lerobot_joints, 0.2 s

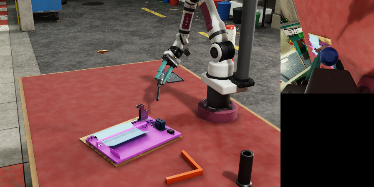R joints 81 29 133 34 73 -67, 201 -173 893, 66 45 -60, -69 4 -72, 29. Camera 795 1218 1456, -31 -87 -38, -94 34 -2
{"j1.pos": 81.4, "j2.pos": 28.8, "j3.pos": 133.4, "j4.pos": 33.6, "j5.pos": 73.4, "j6.pos": -67.1, "grip.pos": 37}

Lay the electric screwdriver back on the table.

{"j1.pos": 86.9, "j2.pos": 32.0, "j3.pos": 133.6, "j4.pos": 36.8, "j5.pos": 72.8, "j6.pos": -59.3, "grip.pos": 0}
